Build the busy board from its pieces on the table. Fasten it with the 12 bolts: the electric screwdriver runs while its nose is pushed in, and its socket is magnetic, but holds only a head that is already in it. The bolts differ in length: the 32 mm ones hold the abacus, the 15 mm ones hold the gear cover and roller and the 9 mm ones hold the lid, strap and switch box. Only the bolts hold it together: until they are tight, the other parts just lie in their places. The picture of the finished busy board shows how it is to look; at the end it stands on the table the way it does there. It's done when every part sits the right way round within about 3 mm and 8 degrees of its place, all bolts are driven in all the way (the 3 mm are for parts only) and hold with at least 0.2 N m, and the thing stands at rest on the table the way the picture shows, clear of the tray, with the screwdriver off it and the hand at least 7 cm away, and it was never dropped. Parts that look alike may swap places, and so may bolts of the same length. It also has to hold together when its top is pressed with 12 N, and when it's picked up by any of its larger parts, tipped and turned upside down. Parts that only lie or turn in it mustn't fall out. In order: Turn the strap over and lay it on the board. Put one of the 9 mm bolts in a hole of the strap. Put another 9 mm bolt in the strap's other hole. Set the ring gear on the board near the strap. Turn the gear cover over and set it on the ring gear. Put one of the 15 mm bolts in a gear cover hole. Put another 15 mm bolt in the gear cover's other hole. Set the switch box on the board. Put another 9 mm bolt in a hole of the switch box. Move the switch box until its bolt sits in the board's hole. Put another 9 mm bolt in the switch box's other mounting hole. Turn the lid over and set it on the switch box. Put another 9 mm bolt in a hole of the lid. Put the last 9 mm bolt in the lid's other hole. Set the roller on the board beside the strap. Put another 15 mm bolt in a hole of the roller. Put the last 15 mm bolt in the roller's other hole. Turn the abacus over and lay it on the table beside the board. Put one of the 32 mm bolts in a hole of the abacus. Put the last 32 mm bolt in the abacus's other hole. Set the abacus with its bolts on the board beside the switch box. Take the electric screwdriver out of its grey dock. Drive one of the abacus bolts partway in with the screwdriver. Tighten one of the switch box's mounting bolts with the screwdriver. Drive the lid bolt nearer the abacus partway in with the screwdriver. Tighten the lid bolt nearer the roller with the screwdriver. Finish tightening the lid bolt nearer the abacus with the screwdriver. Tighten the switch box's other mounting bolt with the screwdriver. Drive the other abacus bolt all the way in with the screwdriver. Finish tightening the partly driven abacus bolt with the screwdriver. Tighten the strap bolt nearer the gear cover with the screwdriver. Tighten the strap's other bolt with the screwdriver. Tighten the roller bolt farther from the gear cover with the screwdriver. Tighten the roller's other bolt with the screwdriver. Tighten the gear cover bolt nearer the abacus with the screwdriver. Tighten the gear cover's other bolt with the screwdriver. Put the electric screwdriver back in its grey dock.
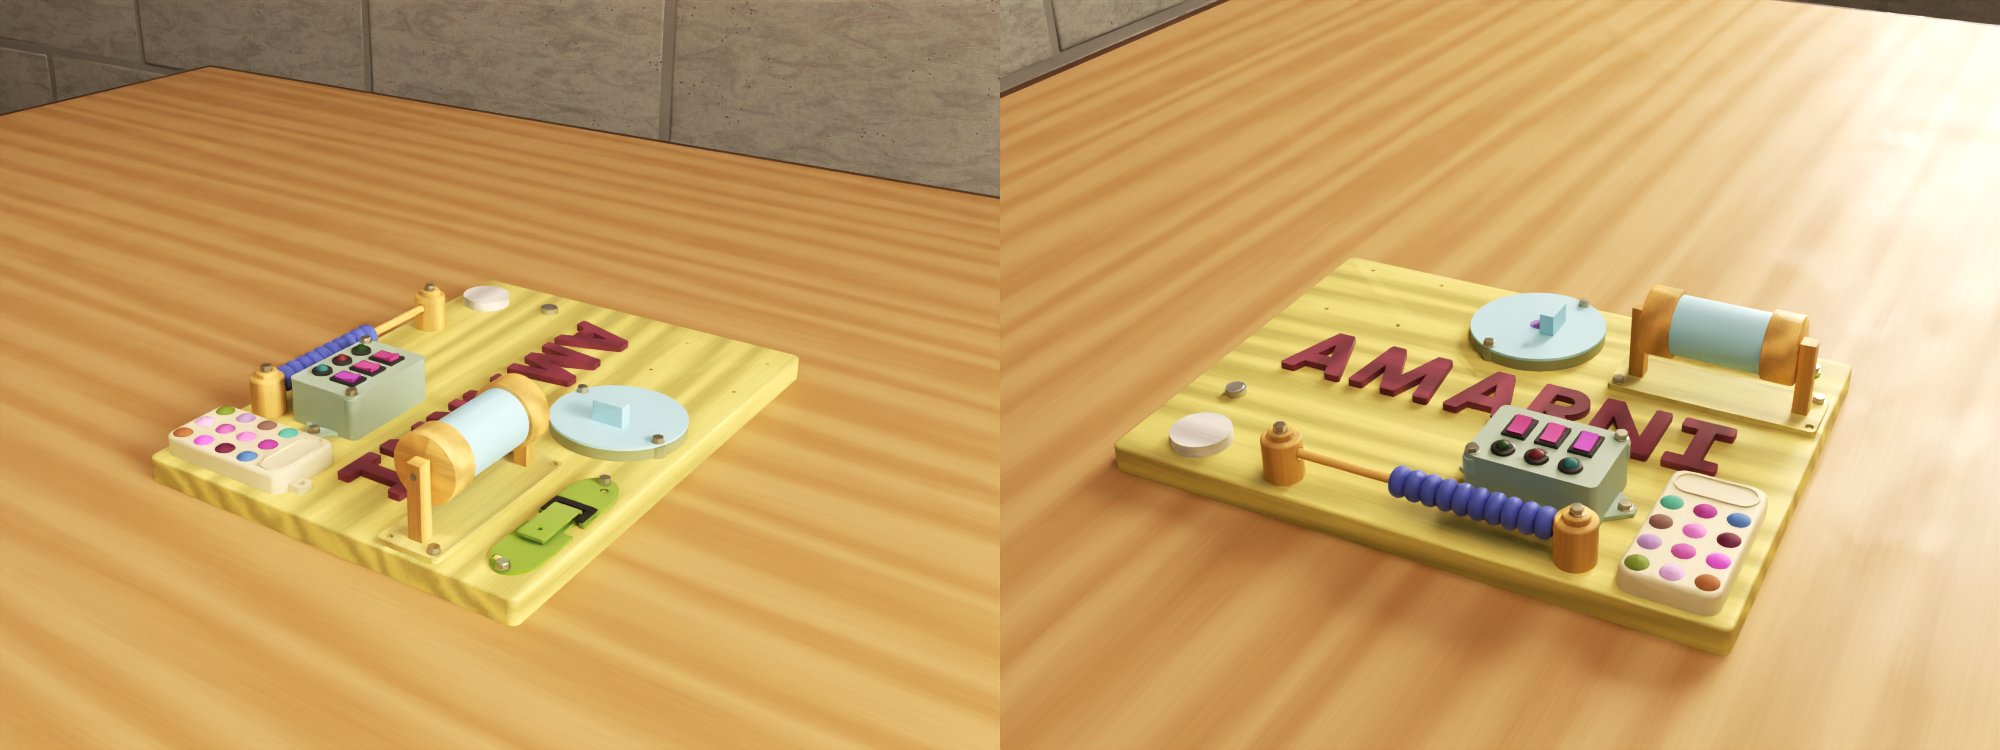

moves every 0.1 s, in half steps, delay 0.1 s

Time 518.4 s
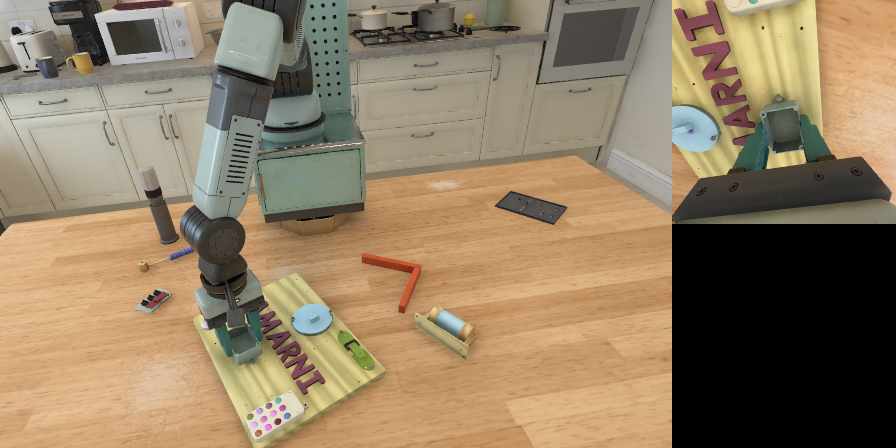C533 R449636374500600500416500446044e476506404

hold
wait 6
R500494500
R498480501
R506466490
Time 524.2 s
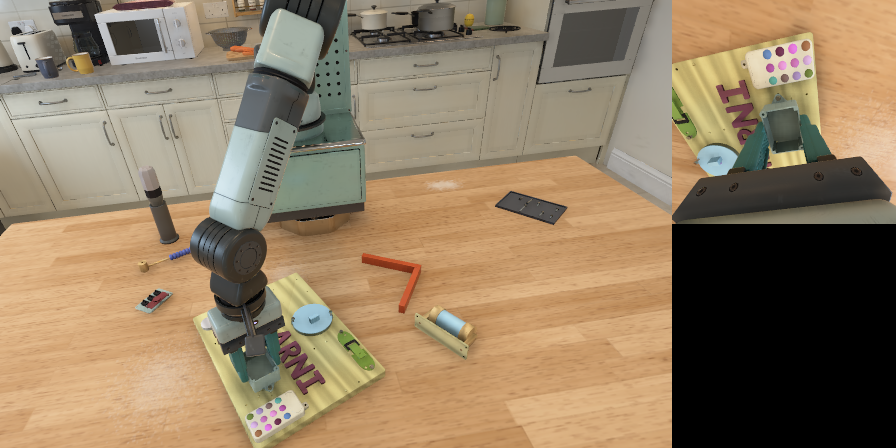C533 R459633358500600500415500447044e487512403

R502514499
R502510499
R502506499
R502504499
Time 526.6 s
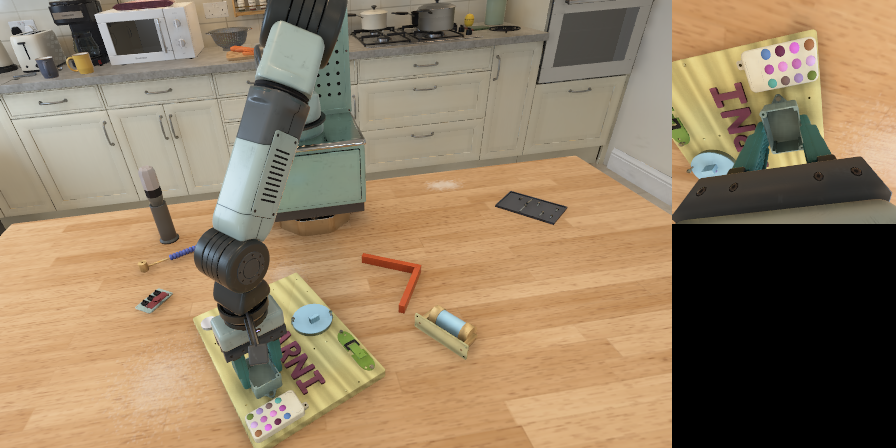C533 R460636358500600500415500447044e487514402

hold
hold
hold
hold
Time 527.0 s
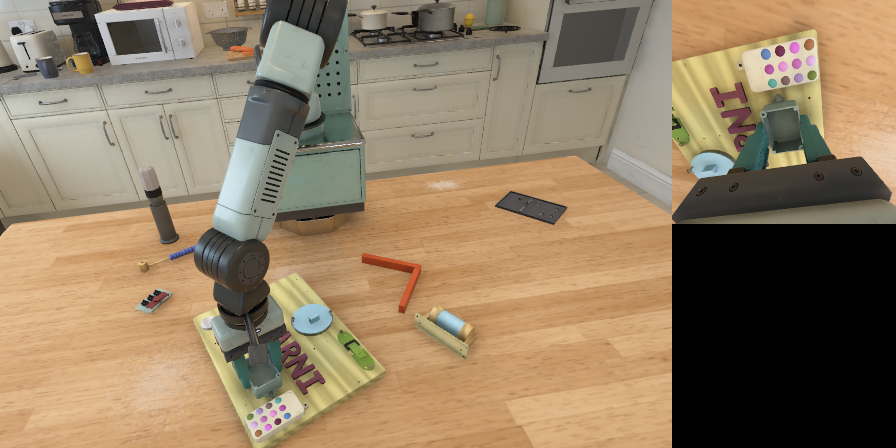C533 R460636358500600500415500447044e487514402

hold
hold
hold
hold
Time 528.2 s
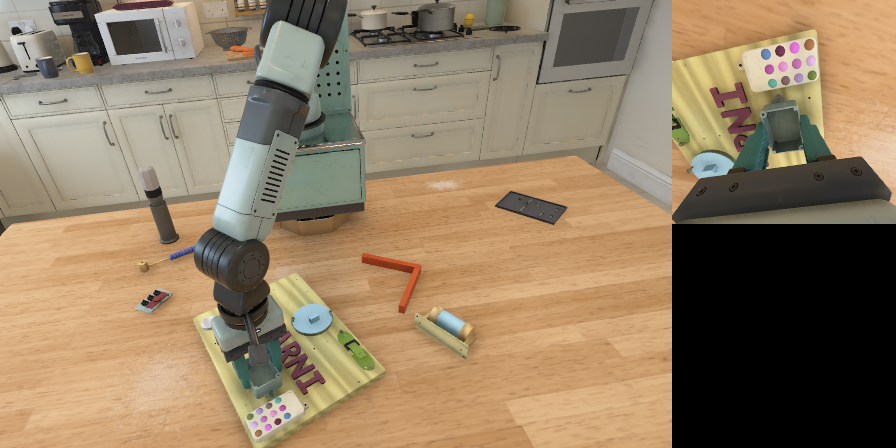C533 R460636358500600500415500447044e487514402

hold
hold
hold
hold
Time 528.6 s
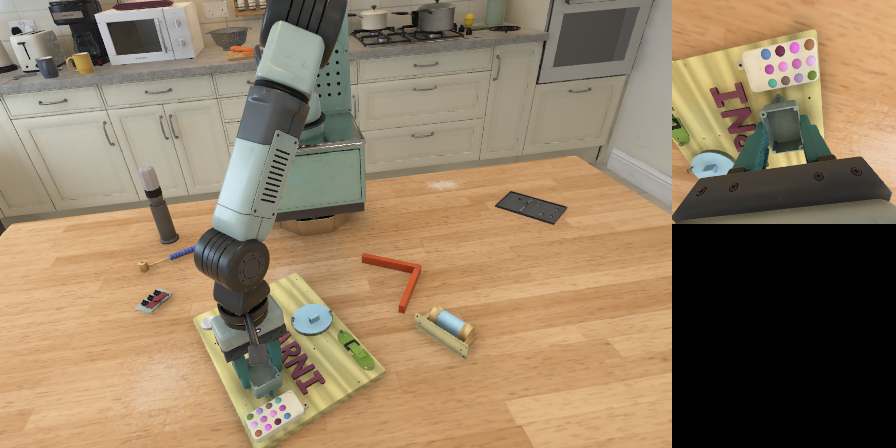C533 R460636358500600500415500447044e487514402

hold
hold
hold
hold
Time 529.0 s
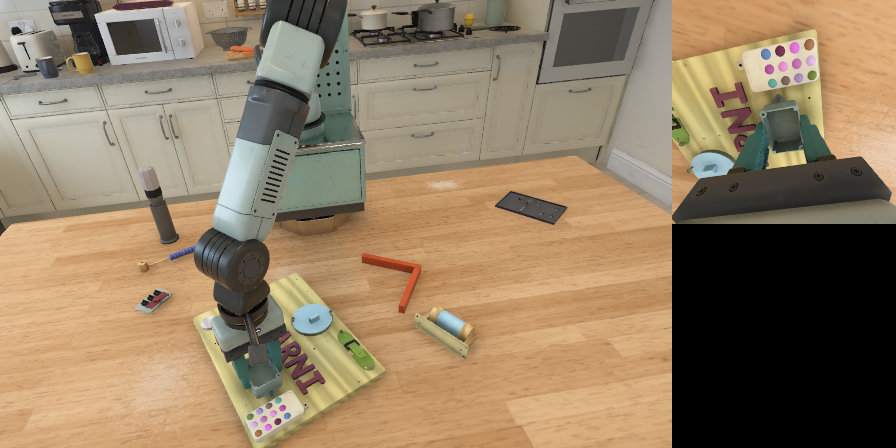C533 R460636358500600500415500447044e487514402

R502502499501500497514
R502502499502500499507
R500502500500500500500
hold
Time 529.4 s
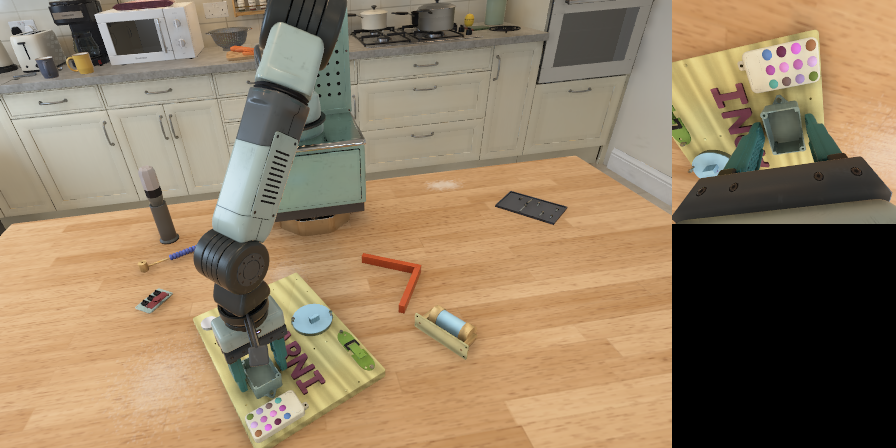C533 R460636358500600501415500447050e487514402

R499500498
hold
R500500500
hold
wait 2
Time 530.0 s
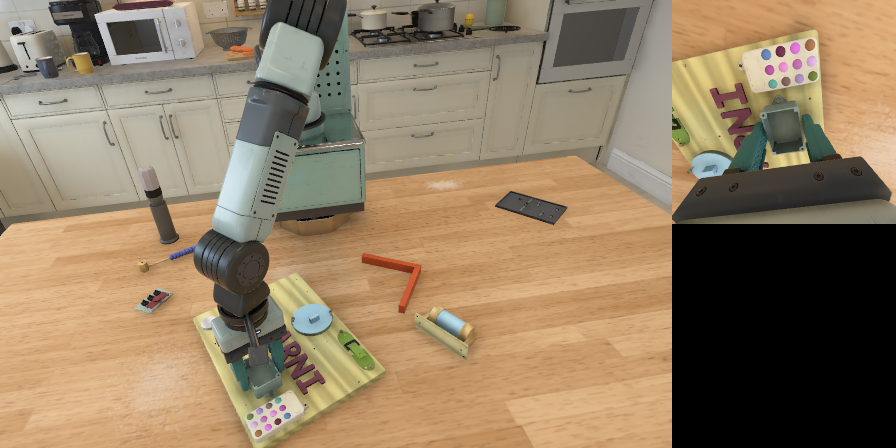C533 R460636358500600500415500447051e487514402

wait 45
R500496500
R501484502
R502464504
R505442506500496500500
R520434512500486500500
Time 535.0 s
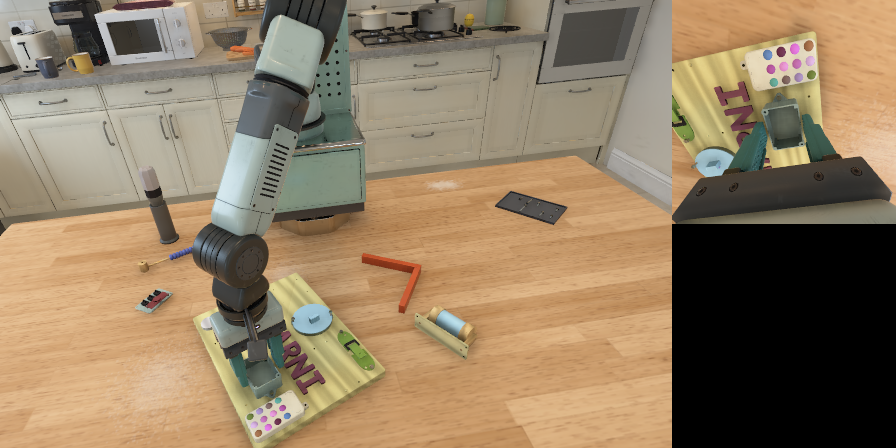C533 R460631358500600500415500447051e488509405

R553454520500460500500
R583482529500438500500
R600502536498424501500
R601510538499422503500
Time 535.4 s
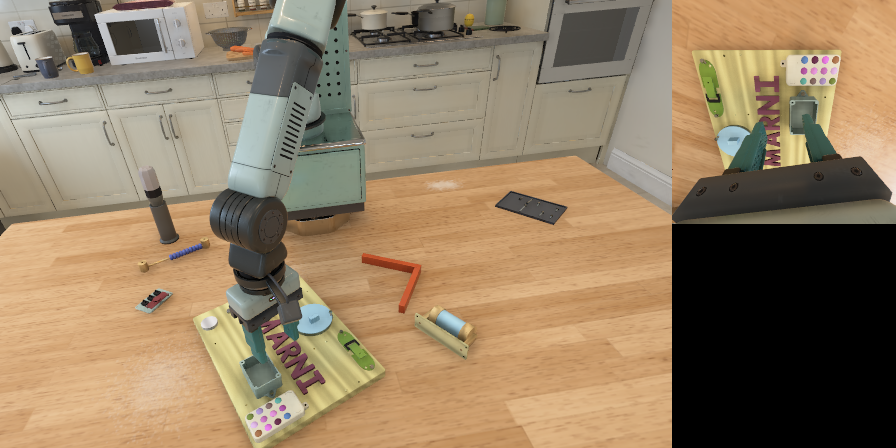C533 R472623363500600500436500423051e494500411

R598510541499420503500
R595508543498420501496
R592506542498420501500
R588506542501422502492
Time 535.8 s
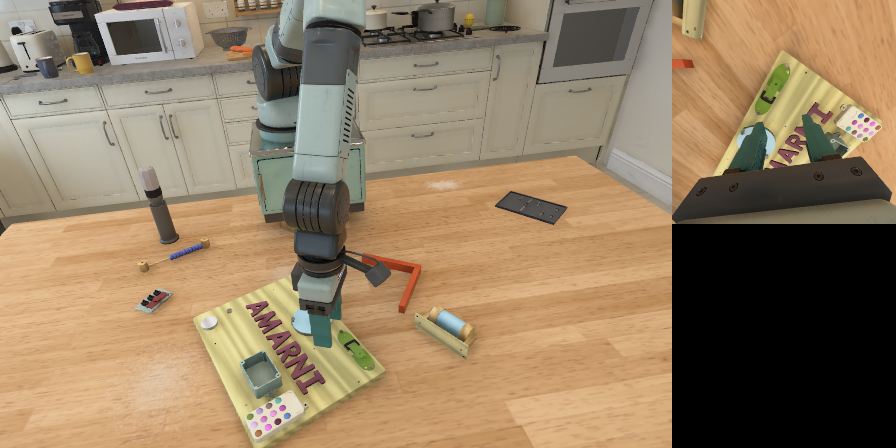C533 R492625372499600498489498401051e501497416

R586506543501422502500
R584506549499422503496
R580506553498420501500
R576504555498420501496
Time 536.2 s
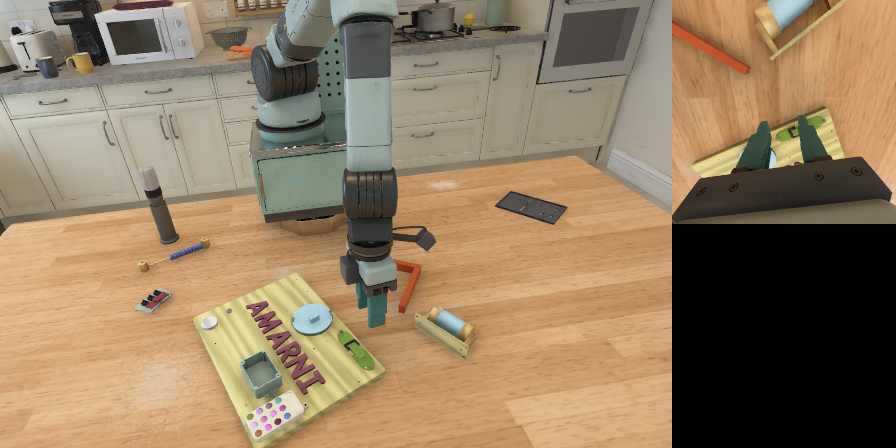C533 R510626381499600497544498410039e507495421

R573504557499420503500
R571506558499422503496
R573508557499422503500
R573508557499422503496
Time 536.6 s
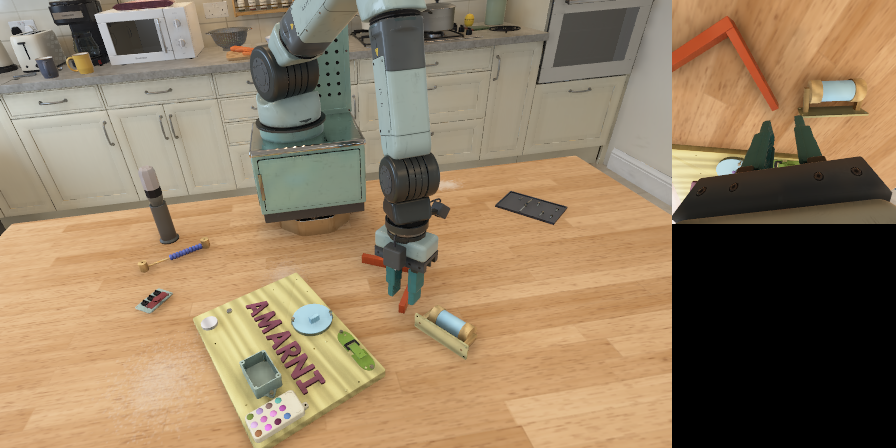C533 R525627393499600495586498449031e514494427

R573506557499422503500
R572504555499422503496
R573504554499422503500
R576504555497420504500
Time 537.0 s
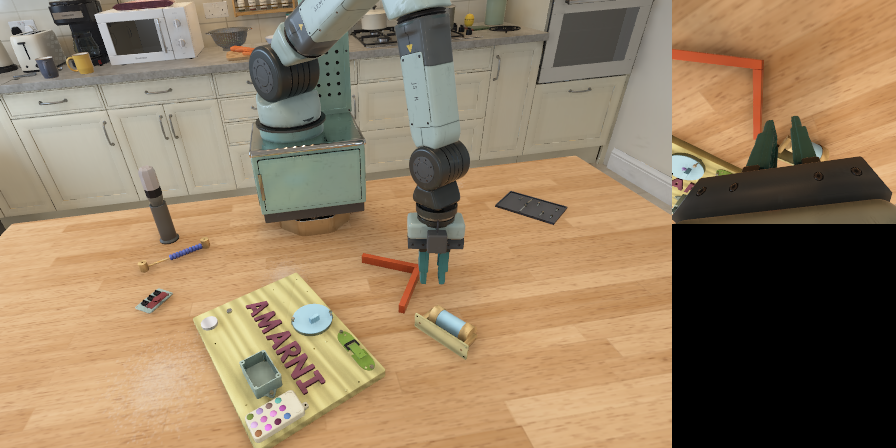C533 R540629404500600494600500503023e523495433

R572508555497422504500
R575510558497420504500
R575510558497422504500
R581508559496420502500
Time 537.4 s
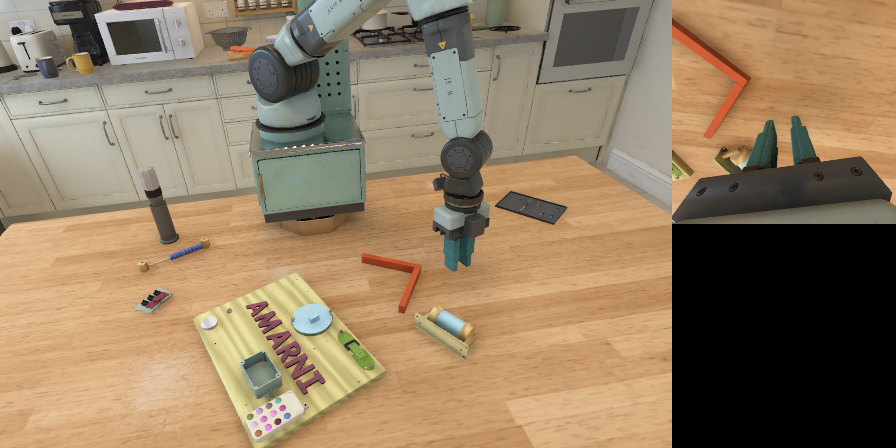C533 R555630416501600493583503556023e531497441

R577508561497422504500
R581506564497422504500
R584508562497424504500
R586510561496426502500
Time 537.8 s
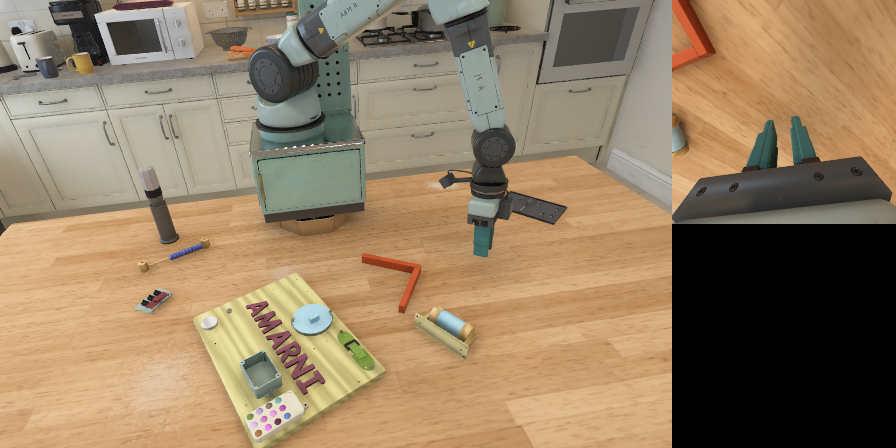C533 R572632429503600492540506592023e538501448

R588508560496430502500
R591506561496432502500
R591502558496434502500
R590500559496436502500
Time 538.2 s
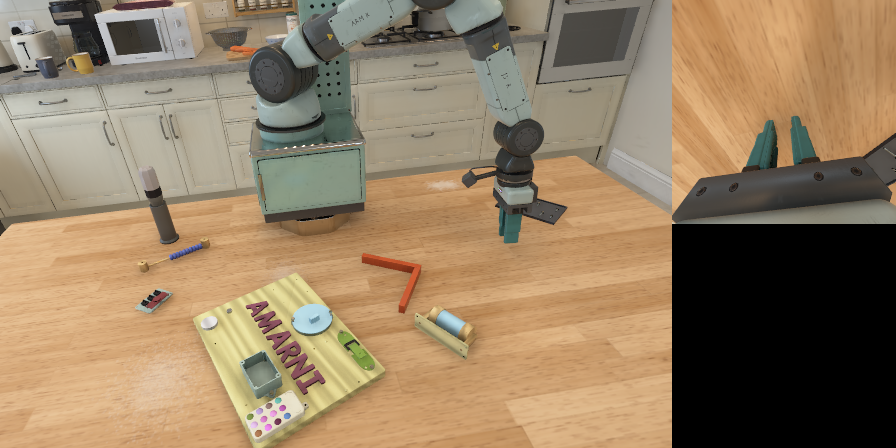C533 R591633441505599491490509599023e544507452

R587500563495440503500
R587502567495444503500
R586502570496444502500
R580502567496448502500
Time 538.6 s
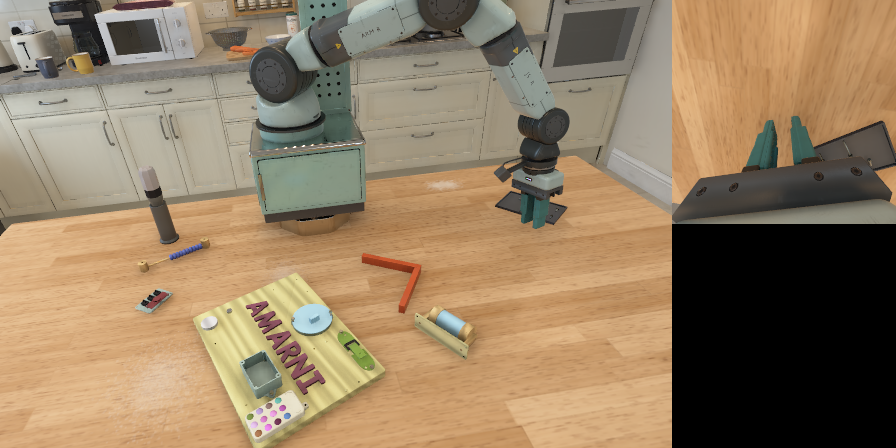C533 R609633454507599491449511585023e550517457

R572504560497456499500
R560506550497464499500
R541504535498474501500
R524502524498484501500
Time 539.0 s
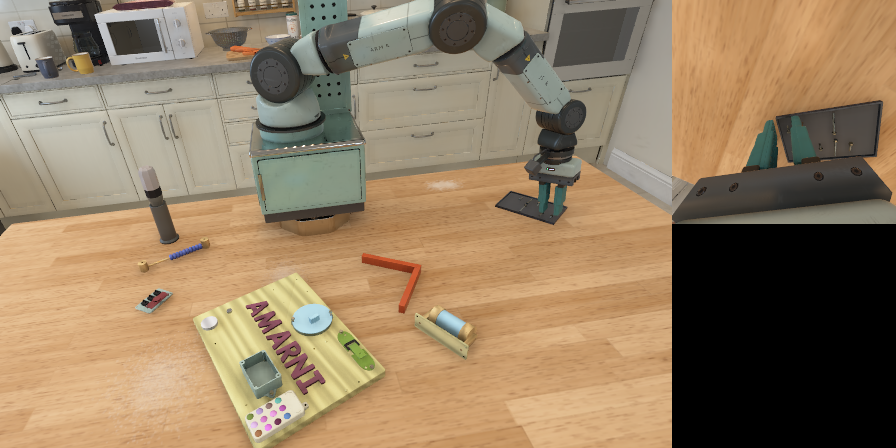C533 R622634466509599491426512566023e554526463

R511500512
hold
R500500500
hold
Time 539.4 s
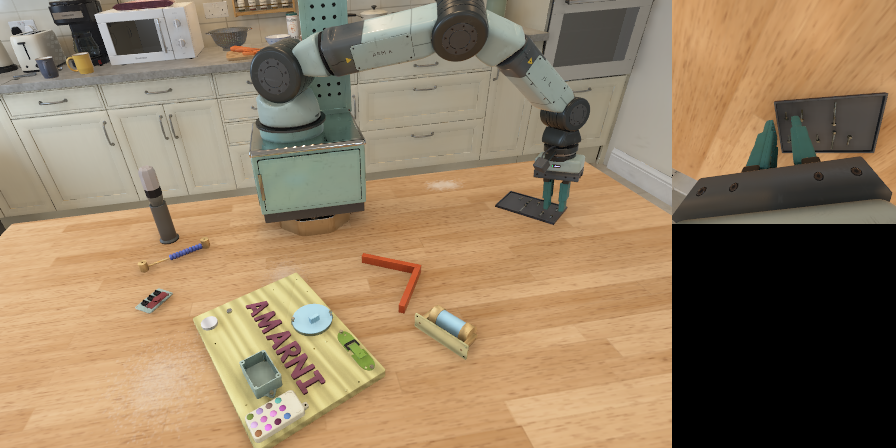C533 R625634468509599491423512563023e555527464

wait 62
R500502500500500500492
R500510500502502499500
R503520501502504499489
R501524502502504499500
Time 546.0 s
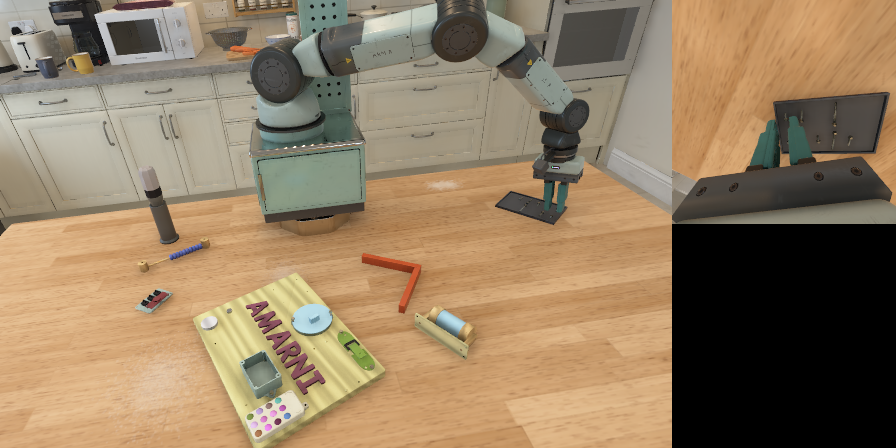C533 R625636468509599492424512564012e555528464

R499522503500504500500
R498516501500502500500
R500512500
R500508500
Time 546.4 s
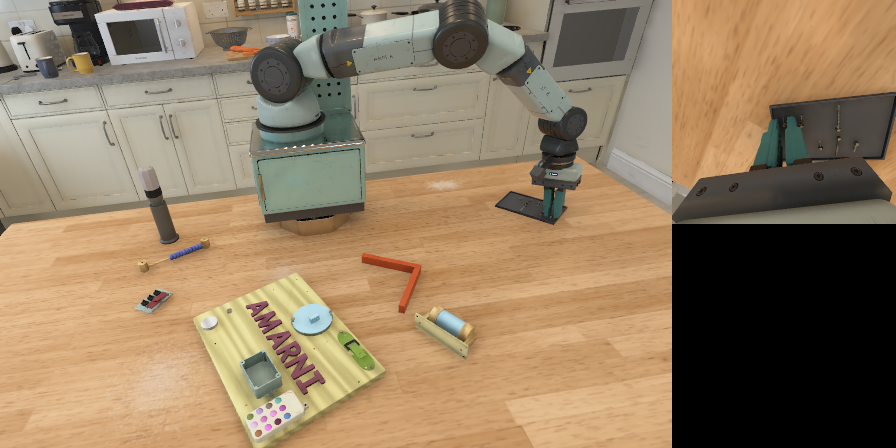C533 R625640468509599492425512565012e556531464

hold
R500502500500500500489
hold
hold
hold
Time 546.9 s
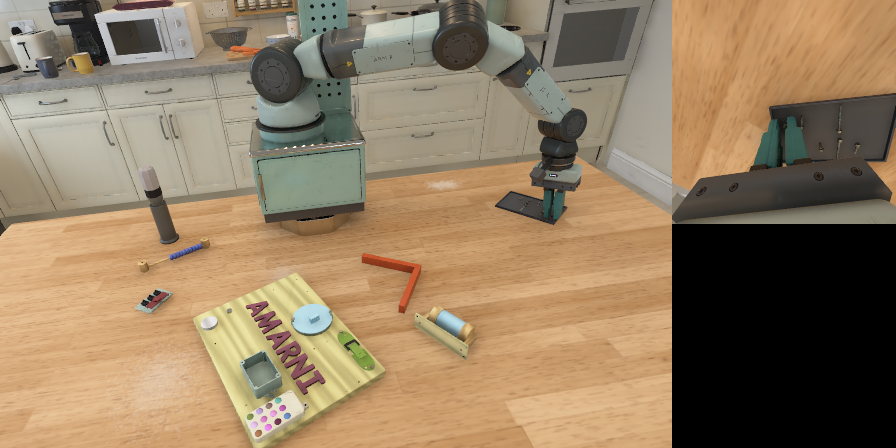C533 R625640468509599492425512565006e556531464

hold
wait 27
R496494500
R493482499
R475474486
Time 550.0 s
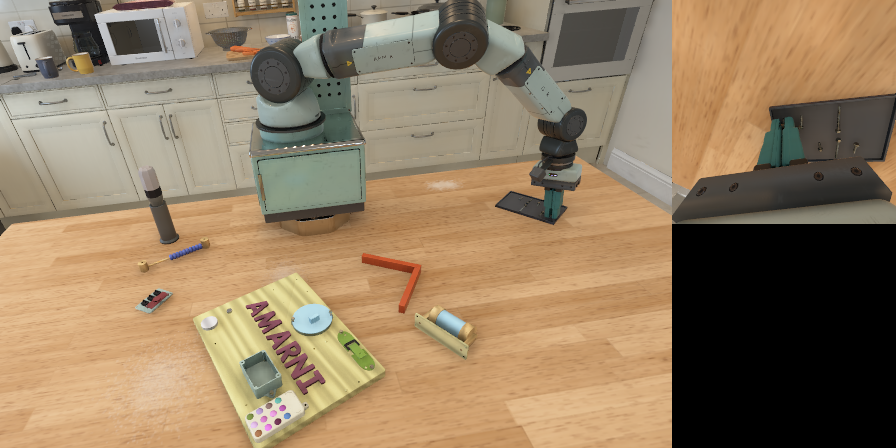C533 R624638468509599492425512565006e555529464

R449476468501502502500
R424480449501504502500e468436451
R414484443501504502500
R408490440499504503500
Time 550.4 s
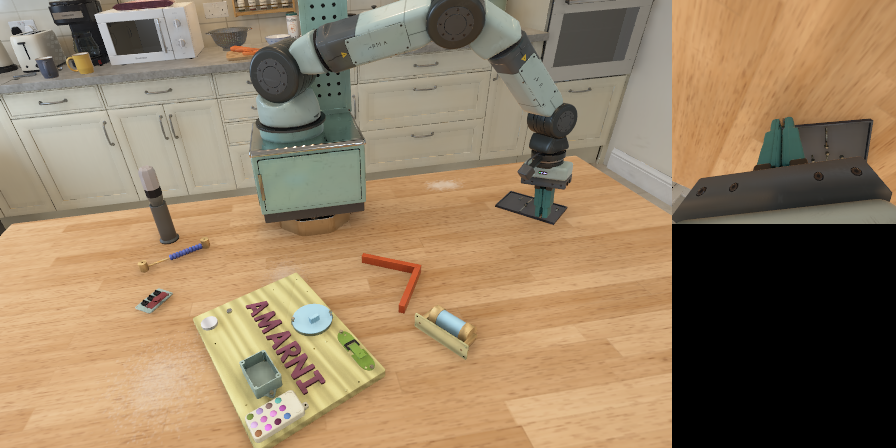C533 R611634459509599492426512566006e550517456

R409496437500504504500
R410500436502506504500
R409498435501506502500
R411496438499506503500
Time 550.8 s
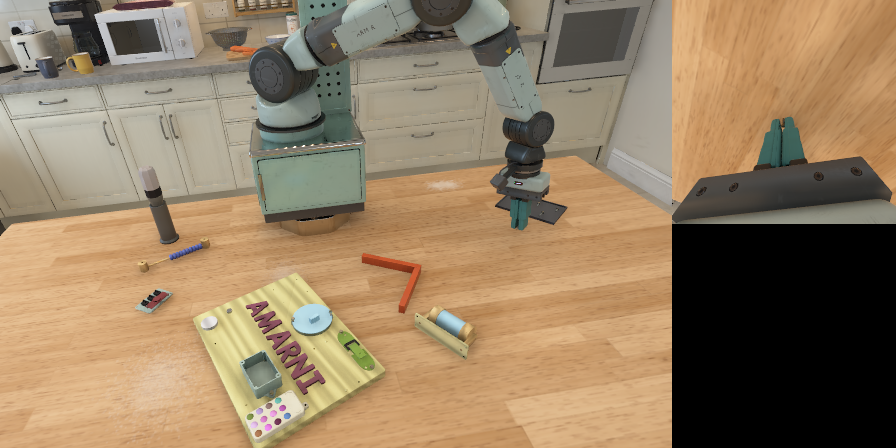C533 R592634446507599492429510569006e542508448

R409494439500506504500
R410492441502506504500
R410494441502506504500
R412494440502506504500
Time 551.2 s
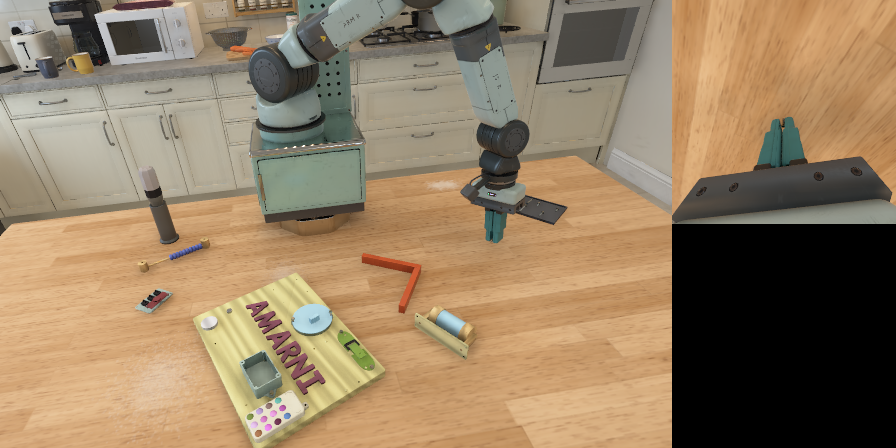C533 R573632434504600493431509572006e534501441

R412492435501506502500
R414492434501508502500
R413498433502508504500
R414498430502508504500
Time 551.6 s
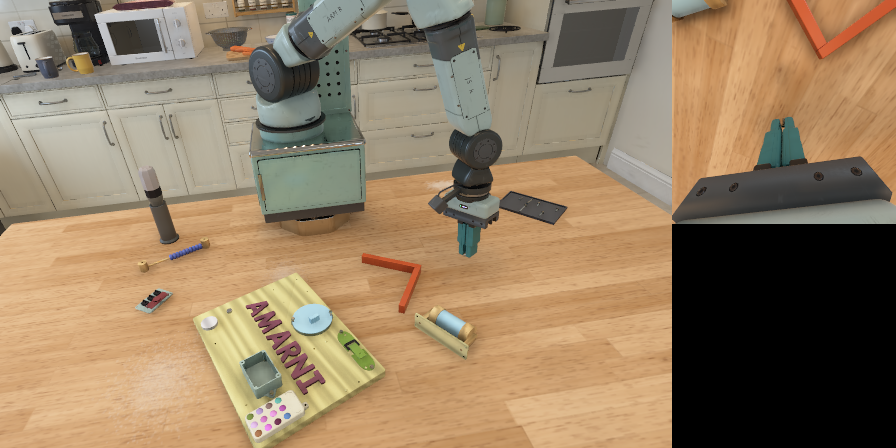C533 R555631421502600493435507576006e523497432

R416494426502508504500
R415492423501508502500
R415492420503508501500
R417492424503508501500
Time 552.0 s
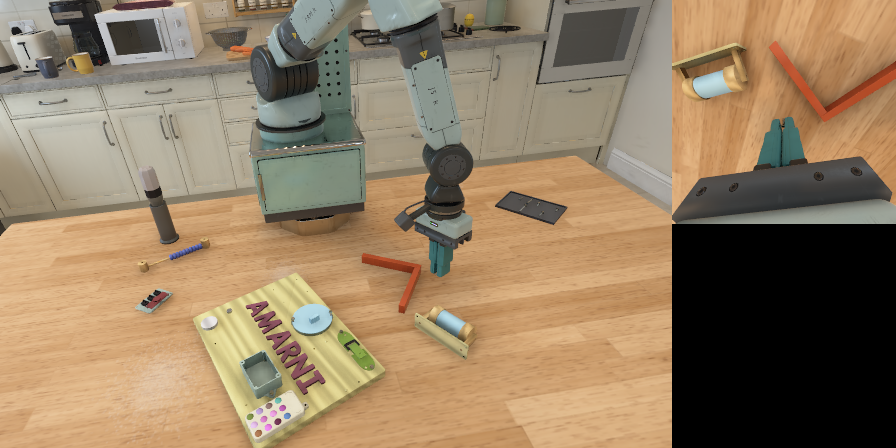C533 R537630405501600495439505579006e508496421

R417494428503508501500
R419498432501508502500
R416500431503508501500
R417500435503508501500
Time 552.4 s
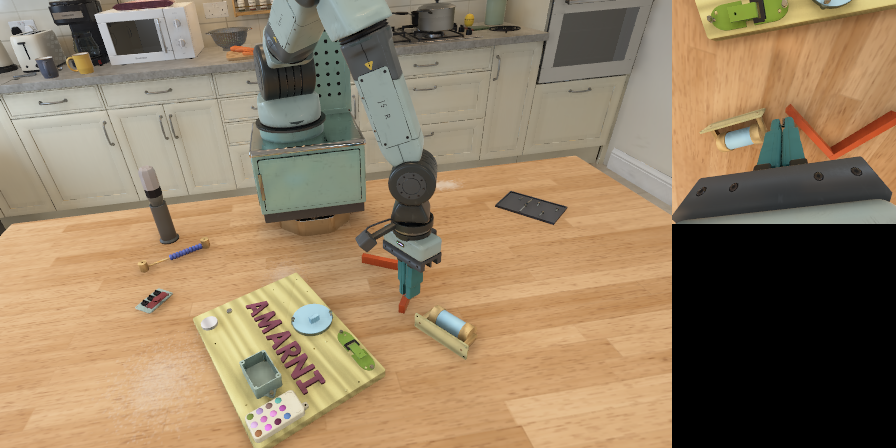C533 R520629390500600497444503583006e490497412

R415500441503508501500
R412500444503508501500
R406502450502508499500
R404506458502508499500
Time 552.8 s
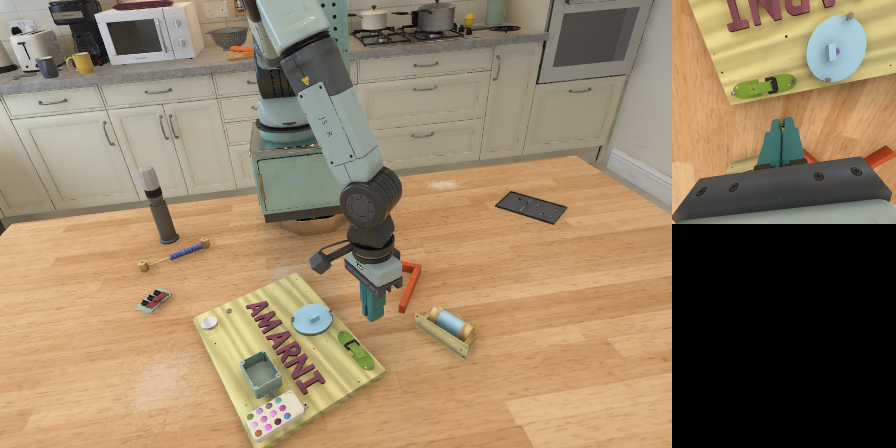C533 R502629379500600499449501586006e472500407

R398510465502506499500
R415520475500506500500
R437530483500504500500
R464534492
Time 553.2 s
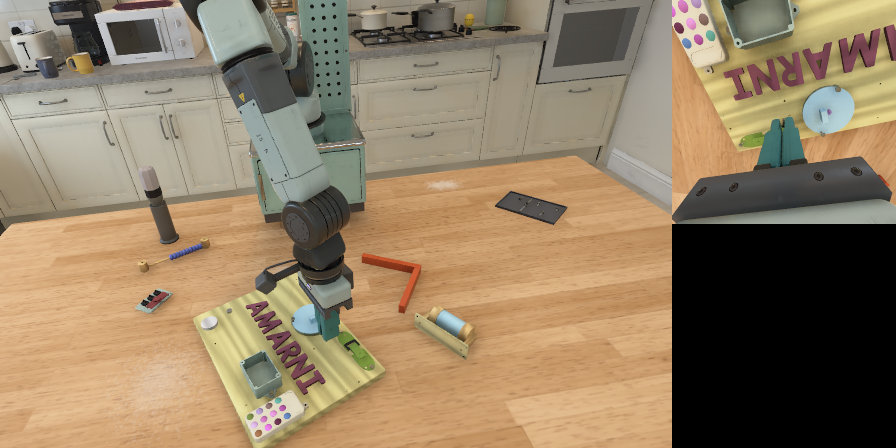C533 R485633373500600499452501588006e459503405

R485528497500500500514
R497518499500500500508
hold
hold
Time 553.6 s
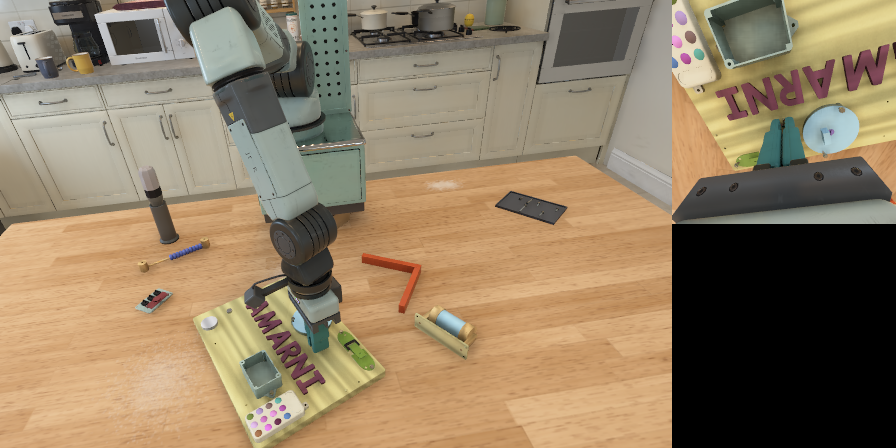C533 R482637373500600500452500588014e458507404

hold
R500492500499500503500
R500484500498502505500
R498482501496502513500
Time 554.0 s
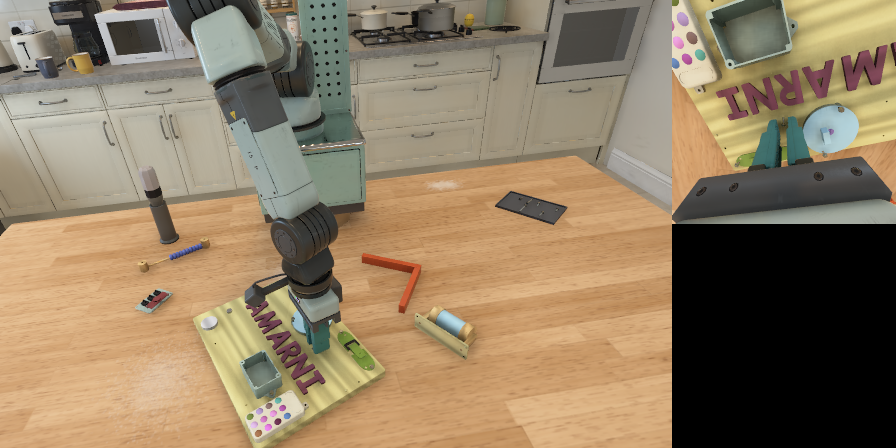C533 R482636373498600499453500588014e460505404

R499486503492502524504
R501488502490502532500
R500492500487504536500
R500494500485504540500
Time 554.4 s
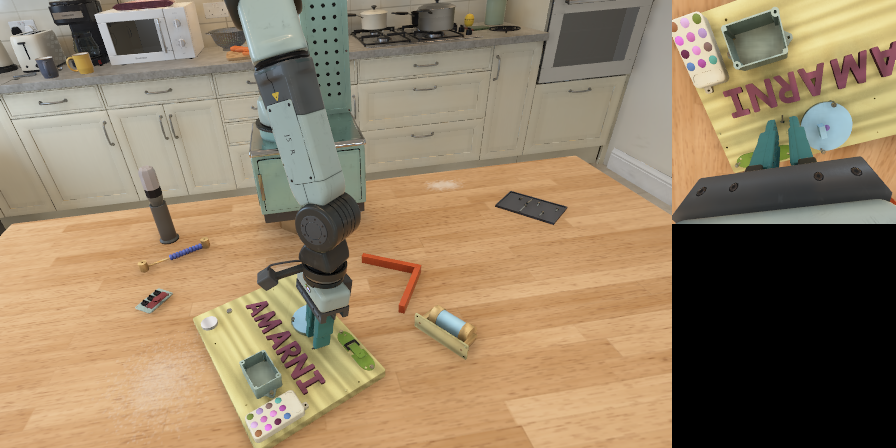C533 R482633373478597493455497589018e480501407

R502496499485504540500
R501496502485502540500
R501496502482502539505
R503494501480502540500
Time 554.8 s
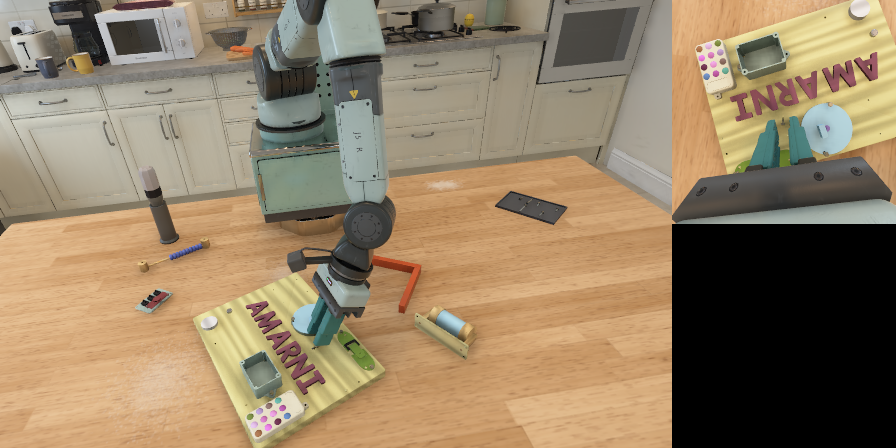C533 R483632373453586483458495591018e505506412

R502492499482502539506
R504492500482502539500e576550524
R504494500480502540500
R504496500479502538500
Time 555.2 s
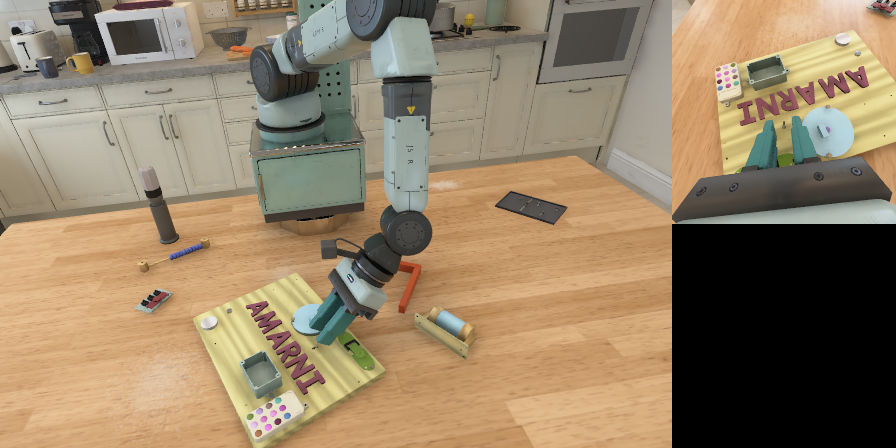C533 R483631373431567473461496592024e521515418

R504498500479502538500
R504500500482502534500
R505502502484500529500
R504502503489500522500
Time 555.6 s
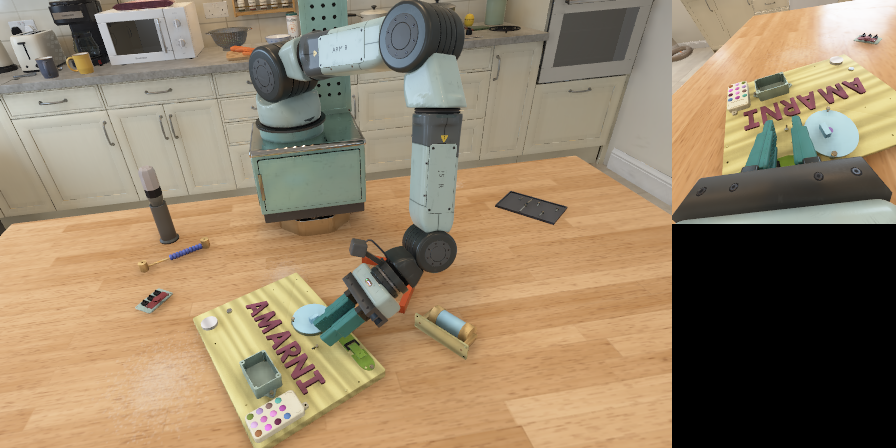C533 R484631373417545467462499593024e532528423

R501502502492500515500
R500500500496500509500
hold
R500500500
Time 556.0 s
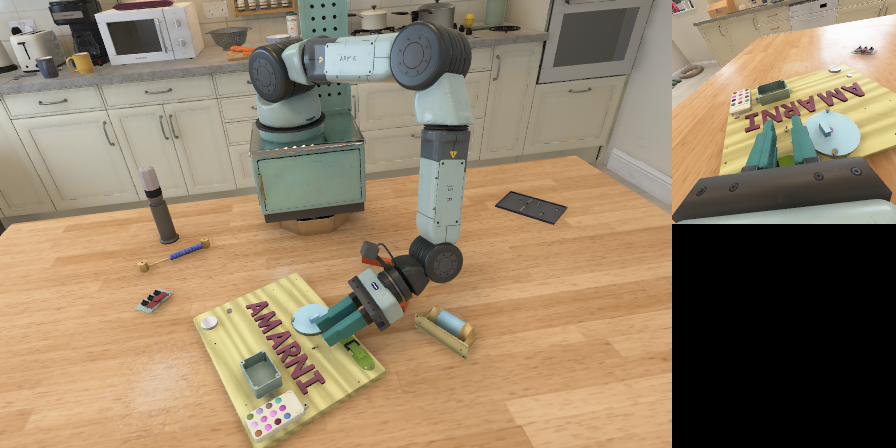C533 R484631373414537465462500593024e535533424

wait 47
R500502500500500500496
R495506498500504500500
R490510498500508500492
R487512498500508500500
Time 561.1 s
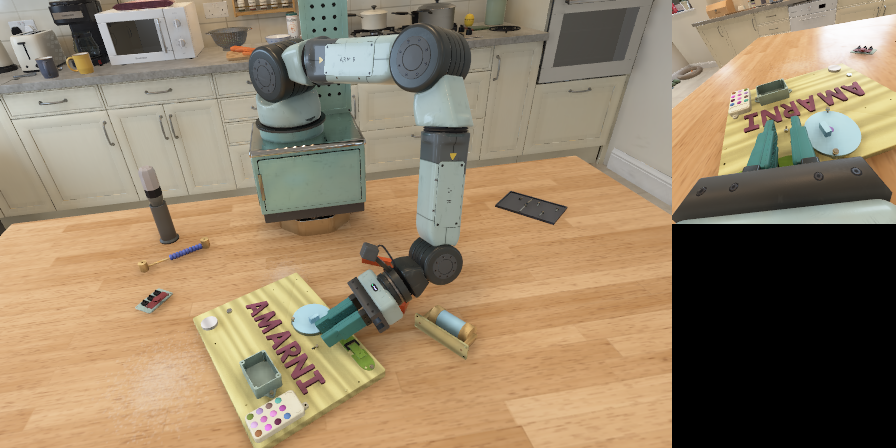C533 R483632373413537467465500594016e534534423

R489512497502508499500
R490512494
R490510494
R489508497
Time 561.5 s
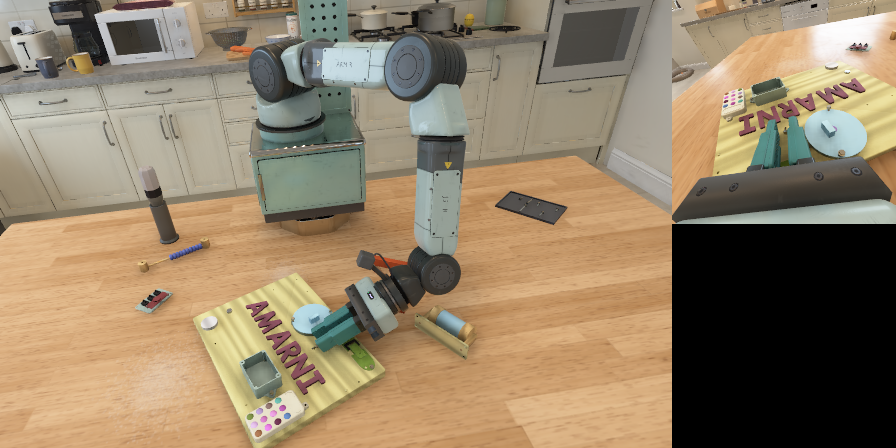C533 R481634372412538471468500595016e532537421

R492504497499502498503
R496502497
R497502499500500500500
R498502501500500500495
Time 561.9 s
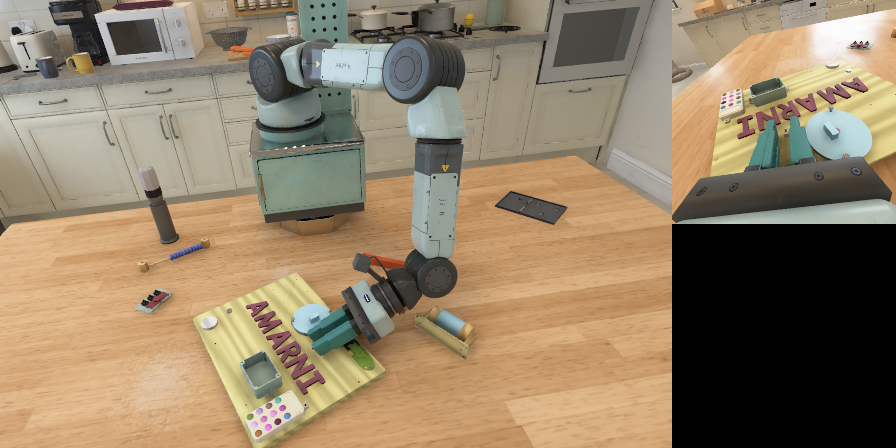C533 R480635371412538471469500595019e531537420

R500502500500500500481
hold
hold
hold
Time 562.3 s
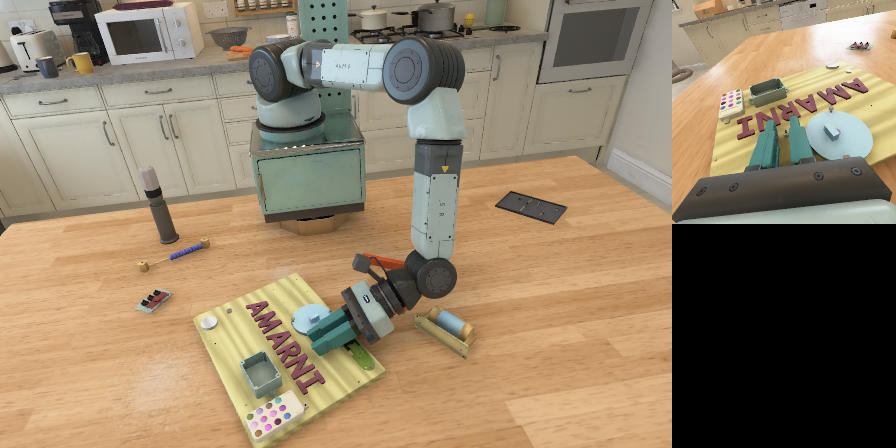C533 R480635371412538471469500595019e531537420

hold
hold
hold
hold
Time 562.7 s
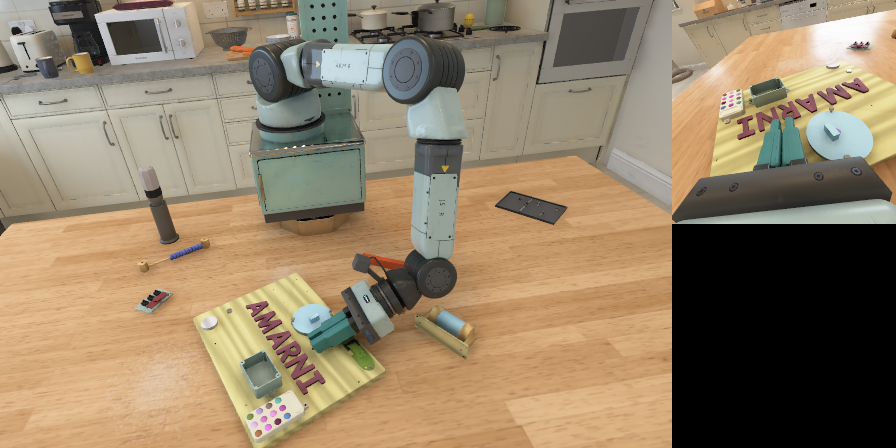C533 R480635371412538471469500595006e531537420

hold
hold
hold
hold
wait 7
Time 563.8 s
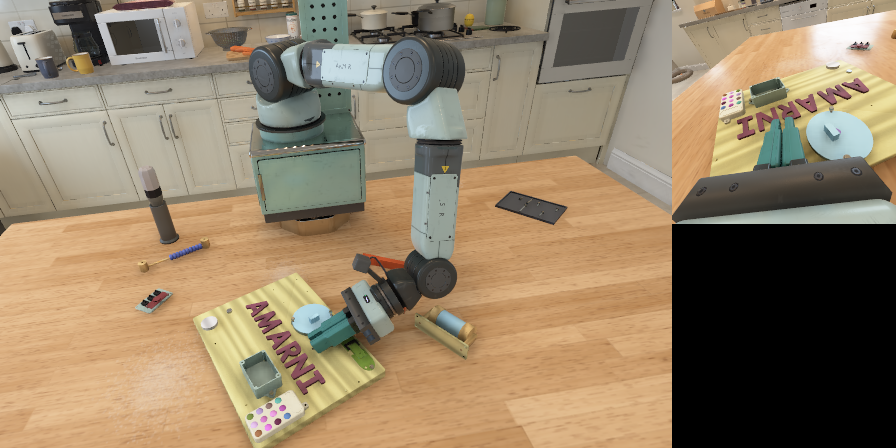C533 R480635371412538471469500595006e531537420

hold
hold
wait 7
R498492501499500498500
R495478503497502495500
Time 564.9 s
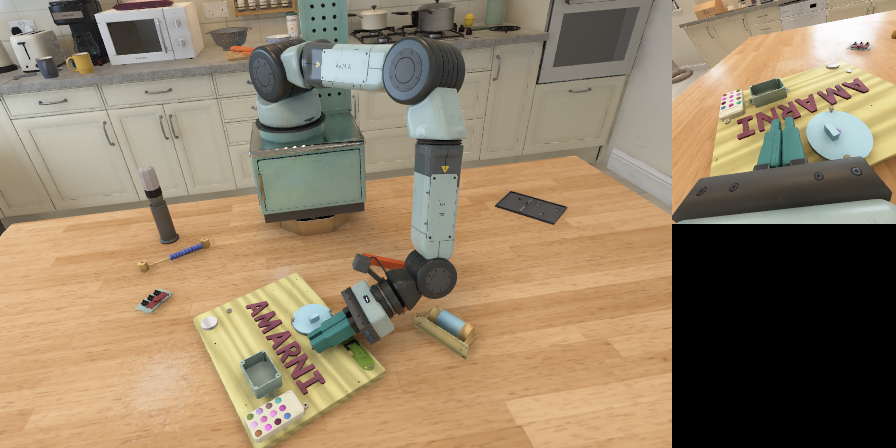C533 R480634371412538471469500595006e531537420

R488466499493508483500
R481464499490514472500
R471472497484520461500
R464486496480526454500
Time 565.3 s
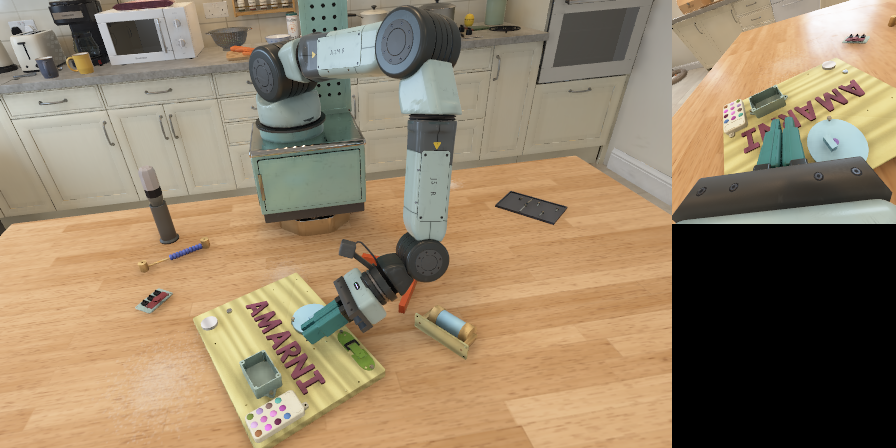C533 R476628371418551475478512597006e526523419

R462496497479530452500
R466496500481532451500
R469496501481534451500
R470496498481536451500
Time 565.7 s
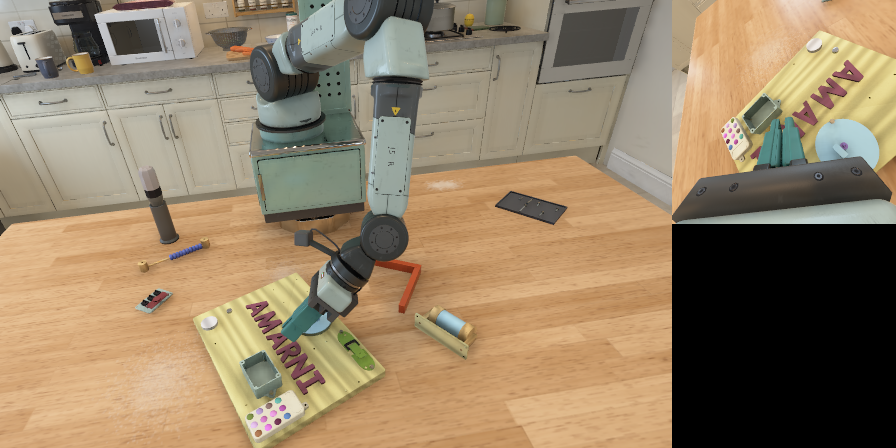C533 R469627371435574483508529595006e513509415

R469496496483538450500
R467492493486540451500
R467490493486542451500
R469490496488542452500
